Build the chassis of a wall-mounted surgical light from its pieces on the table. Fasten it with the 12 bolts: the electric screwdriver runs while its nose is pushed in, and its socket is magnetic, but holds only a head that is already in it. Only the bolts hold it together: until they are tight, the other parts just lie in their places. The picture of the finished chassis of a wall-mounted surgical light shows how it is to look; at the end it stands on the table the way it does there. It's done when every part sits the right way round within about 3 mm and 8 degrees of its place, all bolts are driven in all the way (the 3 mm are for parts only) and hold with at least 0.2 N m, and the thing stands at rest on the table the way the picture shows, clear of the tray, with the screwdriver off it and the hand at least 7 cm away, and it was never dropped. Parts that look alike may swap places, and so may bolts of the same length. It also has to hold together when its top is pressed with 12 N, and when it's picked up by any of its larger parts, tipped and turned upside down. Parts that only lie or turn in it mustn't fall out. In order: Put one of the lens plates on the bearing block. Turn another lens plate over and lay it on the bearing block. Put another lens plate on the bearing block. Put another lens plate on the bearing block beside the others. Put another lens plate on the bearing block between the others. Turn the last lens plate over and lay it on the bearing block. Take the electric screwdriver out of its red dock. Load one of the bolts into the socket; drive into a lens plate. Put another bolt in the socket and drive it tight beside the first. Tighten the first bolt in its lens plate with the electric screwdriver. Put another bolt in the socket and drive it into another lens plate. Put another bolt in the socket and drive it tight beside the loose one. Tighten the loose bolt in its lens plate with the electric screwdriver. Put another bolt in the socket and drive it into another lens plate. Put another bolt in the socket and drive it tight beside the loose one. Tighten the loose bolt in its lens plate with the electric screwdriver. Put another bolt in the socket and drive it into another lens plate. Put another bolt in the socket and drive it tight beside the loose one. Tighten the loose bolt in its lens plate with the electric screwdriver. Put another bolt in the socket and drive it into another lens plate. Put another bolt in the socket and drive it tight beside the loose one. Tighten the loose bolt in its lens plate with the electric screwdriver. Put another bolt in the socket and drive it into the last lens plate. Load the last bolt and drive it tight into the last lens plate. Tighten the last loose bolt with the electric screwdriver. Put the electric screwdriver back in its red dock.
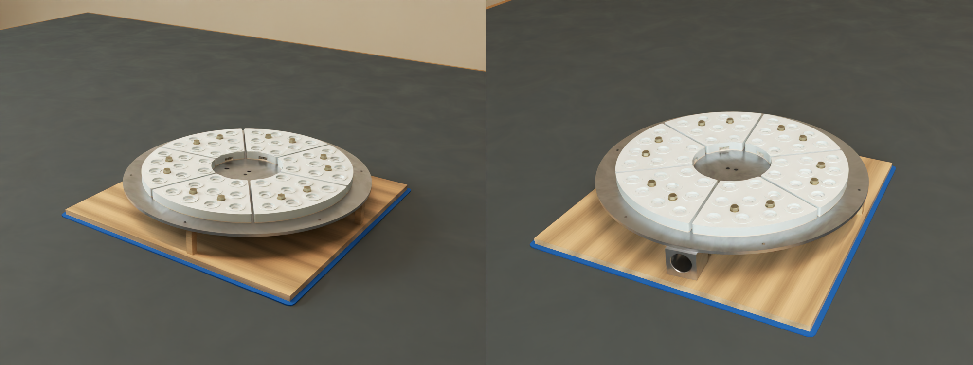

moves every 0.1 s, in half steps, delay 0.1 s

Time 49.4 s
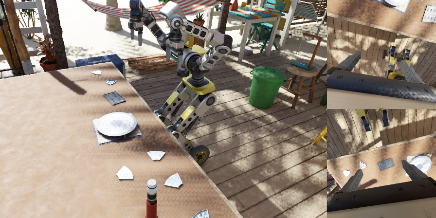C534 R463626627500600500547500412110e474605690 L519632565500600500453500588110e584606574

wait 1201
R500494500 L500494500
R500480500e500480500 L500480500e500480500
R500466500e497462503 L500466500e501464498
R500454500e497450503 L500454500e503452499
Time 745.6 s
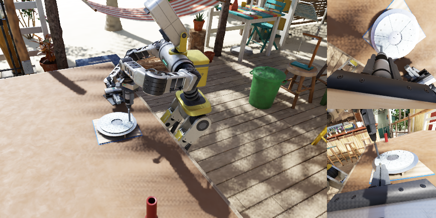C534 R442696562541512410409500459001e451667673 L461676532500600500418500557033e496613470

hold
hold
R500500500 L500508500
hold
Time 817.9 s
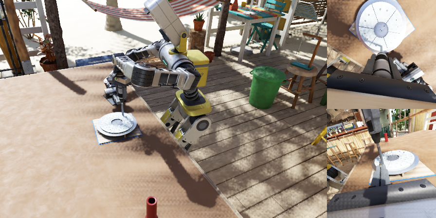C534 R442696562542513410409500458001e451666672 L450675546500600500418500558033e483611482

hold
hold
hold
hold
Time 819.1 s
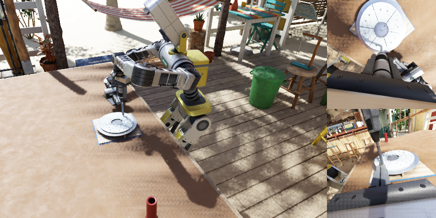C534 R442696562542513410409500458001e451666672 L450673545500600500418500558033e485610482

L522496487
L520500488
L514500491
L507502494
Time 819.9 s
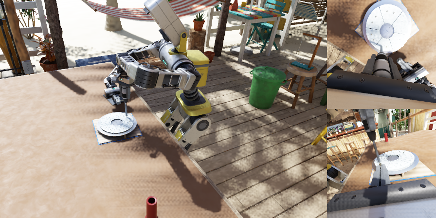C534 R442696562542513410409500458001e451666672 L455673542500600500418500558033e488610478

L500502500
L500502500
L500504500
hold
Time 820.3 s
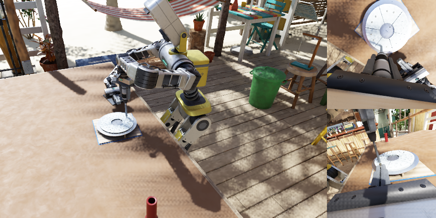C534 R442696562542513410409500458001e451666672 L455674542500600500418500558033e487611478

hold
hold
hold
hold
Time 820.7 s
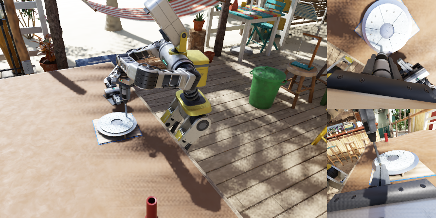C534 R442696562542513410409500458001e451666672 L455674542500600500418500558033e487611478

hold
hold
hold
hold
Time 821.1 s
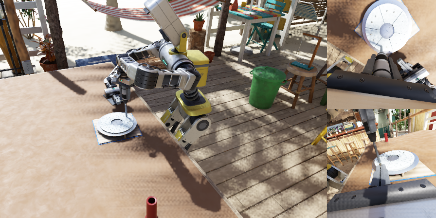C534 R442696562542513410409500458001e451666672 L455674542500600500418500558033e487611478

hold
hold
hold
hold
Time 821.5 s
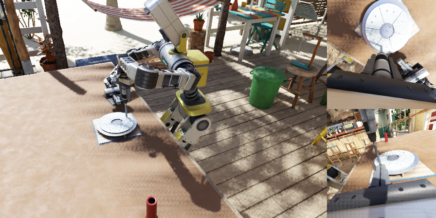C534 R442696562542513410409500458001e451666672 L455674542500600500418500558033e487611478

hold
L500502500
L500506500
L500508500
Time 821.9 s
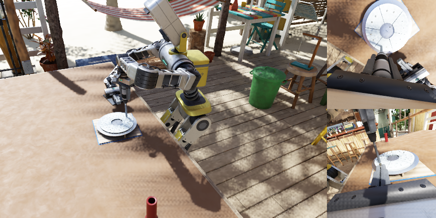C534 R442696562542513410409500458001e451666672 L455674542500600500418500558033e487611478

L500510500
hold
hold
hold
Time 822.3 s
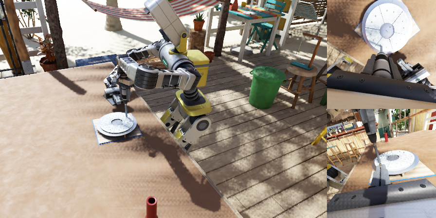C534 R442696562542513410409500458001e451666672 L455675542500600500418500558033e487611478

hold
L500508500
hold
hold
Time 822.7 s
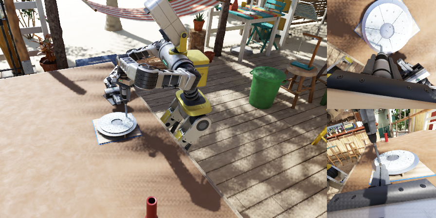C534 R442696562542513410409500458001e451666672 L455675542500600500418500558033e487611478

hold
hold
hold
hold
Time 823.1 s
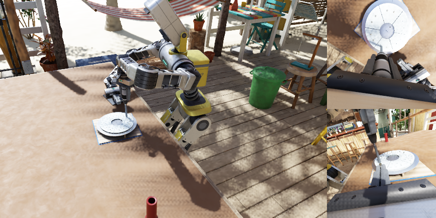C534 R442696562542513410409500458001e451666672 L455675542500600500418500558033e487611478

hold
hold
hold
hold
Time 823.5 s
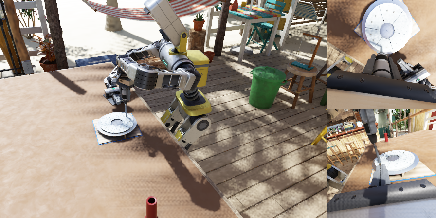C534 R442696562542513410409500458001e451666672 L455675542500600500418500558033e487611478

L500508500
hold
hold
hold
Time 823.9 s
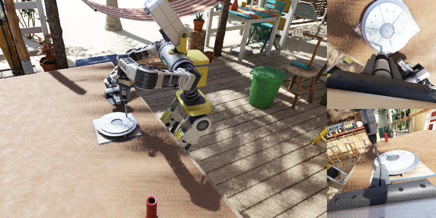C534 R442696562542513410409500458001e451666672 L455676542500600500418500558033e487611478

hold
hold
hold
hold
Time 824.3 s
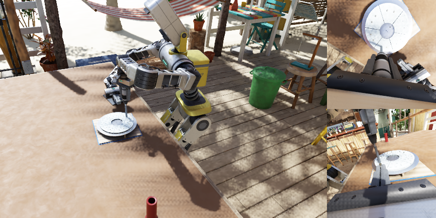C534 R442696562542513410409500458001e451666672 L455676542500600500418500558033e487611478

hold
hold
hold
hold
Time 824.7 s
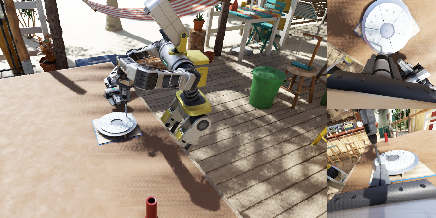C534 R442696562542513410409500458001e451666672 L455676542501600500418500558033e487611478

L500506500
hold
hold
hold
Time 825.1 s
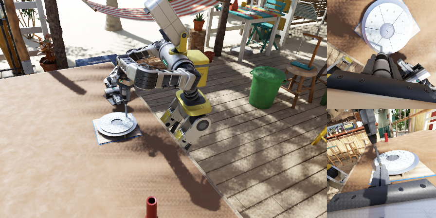C534 R442696562542513410409500458001e451666672 L455676542500600500418500557033e487611478

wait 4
L500504500
L500500500
L500498500
L500498500
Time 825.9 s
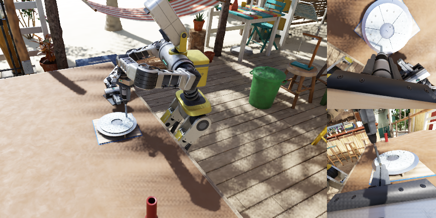C534 R442696562542513410409500458001e451666672 L455675542500600500418500558033e487611478

hold
hold
hold
hold
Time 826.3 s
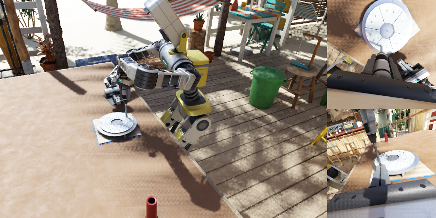C534 R442696562542513410409500458001e451666672 L455675542500600500418500558033e487611478

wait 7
L500498500
L500496500
L499492502e503490503
L496484505
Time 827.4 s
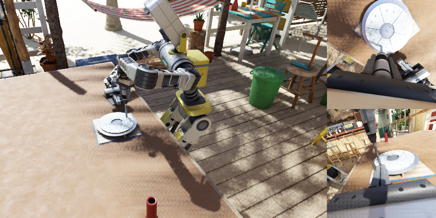C534 R442696562542513410409500458001e451667672 L455675542501600500418500557033e487611478

L491474512
L486468518
L480462524
L474456533
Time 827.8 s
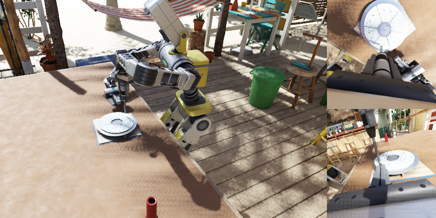C534 R442696562542513410409500458001e451667672 L452668546501600500418500558033e485607482

L470454540
L469458542
L470466540
L473474537
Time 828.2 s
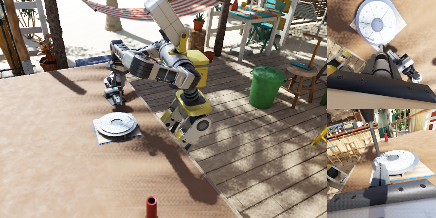C534 R442696562542513410409500458001e451667672 L445659555501600500418501558033e480604492

L480484531
L487492523
L491498513
L495502509
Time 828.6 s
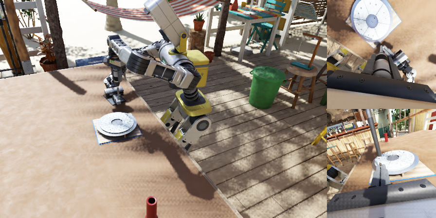C534 R442696562542513410409500458001e451667672 L442657560501600500418500558033e478603497

hold
hold
L500500500
hold
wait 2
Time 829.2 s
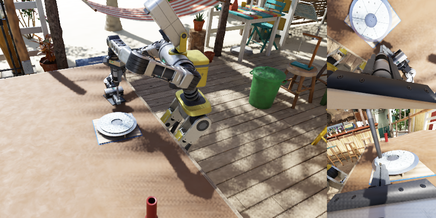C534 R442696562542513410409500458001e451667672 L442658561500600500418500558033e477604498

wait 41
L501500503
L500504504
L501508509
L500510511e497496507
L501508509
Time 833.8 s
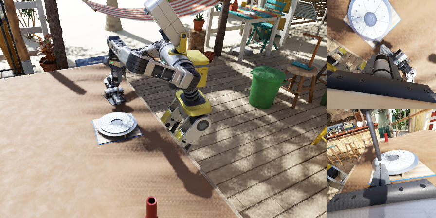C534 R442696562542513410409500458001e451666672 L442660562501600500418500557033e477604499

L500506504
L499506502
L500504500
L502504501
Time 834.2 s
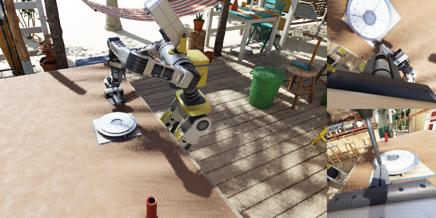C534 R442696562542513410409500458001e451666672 L442661563501600500418500558033e476604500

L500506500
L500508500
L501510498
L501512498
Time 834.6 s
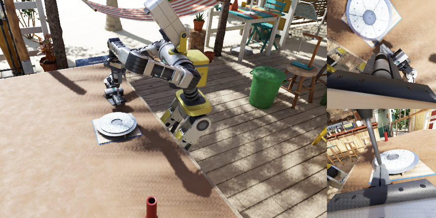C534 R442697562541514410409500458001e451666672 L442662563500600500418500558033e476604499

L501512498
L500512500
hold
L500506500
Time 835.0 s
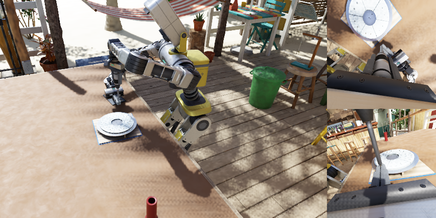C534 R442697562541513410409500458001e451666672 L442663563500600500418500558033e476605499

L502500501
L502498501
R500496500498500499500 L502498501
hold
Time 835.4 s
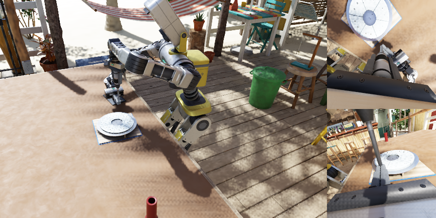C534 R442696562542513410409500458001e451666672 L442662563500600500418500558033e476605499

L500502500
hold
hold
hold
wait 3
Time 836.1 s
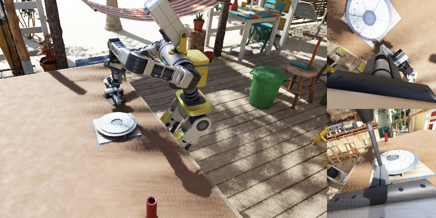C534 R442696562542513410409500458001e451666672 L442663563500600500418500558033e476605499

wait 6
R500498500500500500514
R500498500500500500508
hold
hold
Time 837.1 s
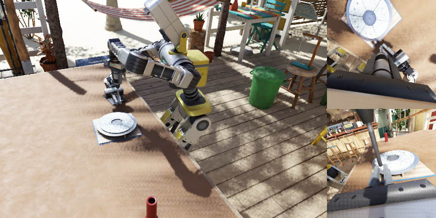C534 R442696562542513410409500458010e451666672 L442663563500600500418500557033e476605499

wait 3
R499502504
R496502509
R494504517505502498500 L501498496
R491506522512502496500 L504498491
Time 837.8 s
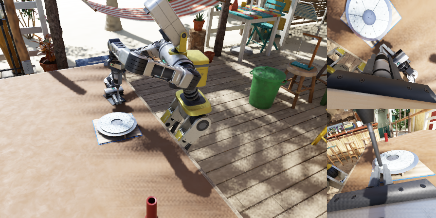C534 R442696563541513410409501458010e451666673 L442663563500600501418499558033e476605499

R489510528522504493500 L503498482
R488510532531508491500 L497500475
R488512536545512489500 L492504465
R487514540554516487500 L491508458
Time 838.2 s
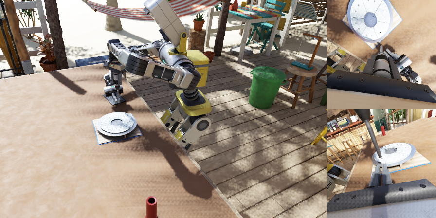C534 R439698570538529412408514464007e451657678 L442663559500600500418500558033e477606495

R486516542564522484500 L489512455
R485518544570528484500e480412501 L487516456
R485516544572534485500 L487518461e511510478
R486514546573538489500e480414479 L489516468
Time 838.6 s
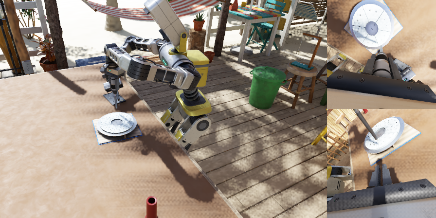C534 R436702579529565429407535494007e447638679 L439667549501600500418500558033e480609489

R486512548571544495500 L491512479
R485514550567548498500 L495514490
R484512547563548503500e482452459 L497508497
R483512543558544505500 L500502500
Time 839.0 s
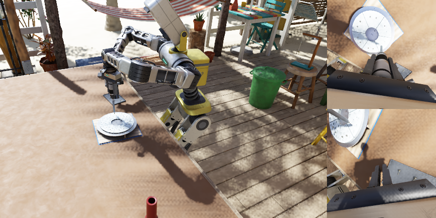C534 R433705590513592464414529542007e443624672 L437670545501600500418500558033e480610487

R488512536547540507500e481478456
R491510529538532508500e483494468
R496514522528524506500
R496514516518516505500
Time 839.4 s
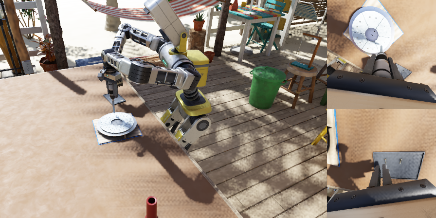C534 R430708597502600494429506570007e440621664 L437670545500600500418500558033e480610487

R498512510509508504500
R499508502504504501500
R500504500
hold
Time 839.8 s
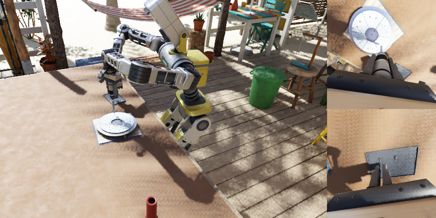C534 R430710599500600500433500574007e439622662 L437670545501600500418500558033e480610487

R502500501
hold
hold
hold
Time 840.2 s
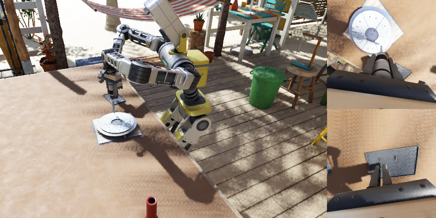C534 R430710599500600500433500574007e439622662 L437670545501600500418500558033e480610487

hold
hold
hold
hold
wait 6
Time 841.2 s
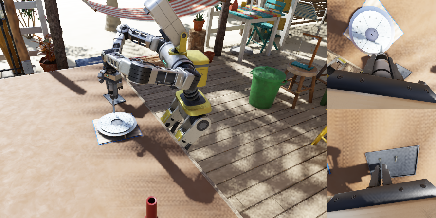C534 R430710599500600500433500574007e439622662 L437670545501600500418500558033e480610487

hold
hold
hold
hold
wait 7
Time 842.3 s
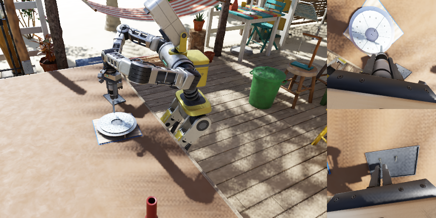C534 R430710599500600500433500574007e439622662 L437670545501600500418500558033e480610487

hold
hold
hold
hold
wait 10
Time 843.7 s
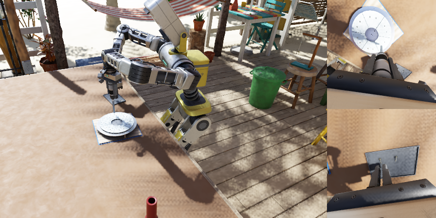C534 R430710599500600500433500574007e439622662 L437670545501600500418500558033e480610487

hold
hold
hold
hold
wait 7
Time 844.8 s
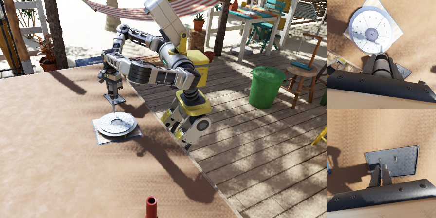C534 R430710599500600500433500574007e439622662 L437670545501600500418500558033e480610487

hold
hold
hold
hold
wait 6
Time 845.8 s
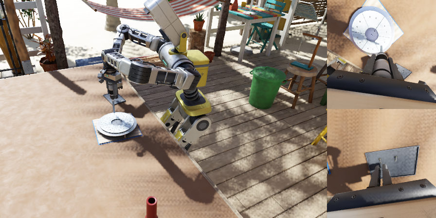C534 R430710599500600500433500574007e439622662 L437670545501600500418500558033e480610487

hold
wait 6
R498502499 L499500502
R499504497 L501500503
R499508497500502500500 L503502503
